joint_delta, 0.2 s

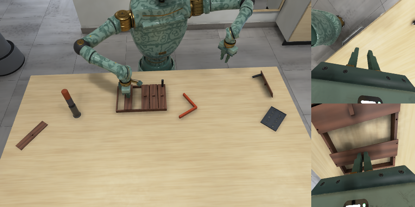R joints 101 66 -97 113 -125 97 -57, 475 -324 45, 0 1 -100, 97 -26 -1, 7. L joints 133 71 -120 123 -115 100 134, 435 330 122, -1 0 -100, 91 43 -1, 26. Torso joints 201. Base. Camera 1363 -399 1190, -55 16 -82, 29 96 -1

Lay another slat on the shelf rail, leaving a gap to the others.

R491500499501495488504494 B500500500
